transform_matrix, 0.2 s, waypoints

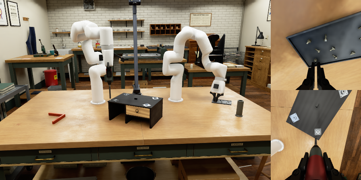R 421 -195 323, 0 2 -100, 100 4 0, 36. L 154 635 35, 21 -22 -95, 71 70 0, 5. Camera 1756 -84 585, -96 4 -27, 5 100 -1
right matrix: -0.036 0.999 0.002 0.421 0.999 0.036 0.017 -0.195 0.017 0.003 -1.000 0.323; gripper: 0.036
left matrix: -0.668 0.713 0.214 0.154 0.679 0.702 -0.216 0.635 -0.304 0.001 -0.953 0.035; gripper: 0.005

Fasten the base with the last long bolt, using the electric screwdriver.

right matrix: -0.035 0.999 0.004 0.422 0.999 0.035 0.015 -0.196 0.015 0.005 -1.000 0.323; gripper: 0.000
left matrix: -0.673 0.713 0.197 0.152 0.684 0.702 -0.200 0.637 -0.281 0.001 -0.960 0.034; gripper: 0.008
